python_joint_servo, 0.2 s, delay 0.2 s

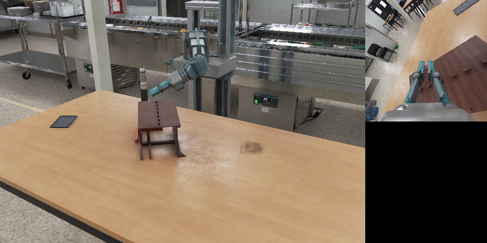R joints -32 94 235 235 -63 -81 -60, 981 341 249, 62 -65 -43, -75 -35 -56, 6. Torso joints 555. Base. Camera 2160 1266 763, -76 -50 -40, -54 84 -3
arm.servo_j([-0.557, 1.637, 0.235, 0.235, -1.106, -1.417, -1.043])
arm.gripper.move(0.006)
torso.move(0.555)
base.move(0.000, 0.000, 0.000)

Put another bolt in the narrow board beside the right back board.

arm.servo_j([-0.667, 1.552, 0.243, 0.243, -1.366, -1.282, -1.455])
arm.gripper.move(0.000)
